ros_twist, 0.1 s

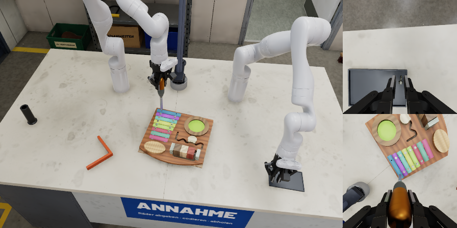R 241 -67 220, 1 2 -100, 77 -64 -1, 34. L 583 471 48, 19 -1 -98, -6 -100 0, 17. Camera 1191 87 1103, -65 -7 -75, -11 99 0

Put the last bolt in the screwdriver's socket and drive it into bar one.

right_twist: {linear: {x: 0.000, y: 0.000, z: 0.000}, angular: {x: 0.00, y: 0.00, z: 0.00}}
right_gripper: {position: 0.000}
left_twist: {linear: {x: 0.000, y: -0.007, z: -0.042}, angular: {x: 0.00, y: 0.00, z: 0.00}}
left_gripper: {position: 0.017}
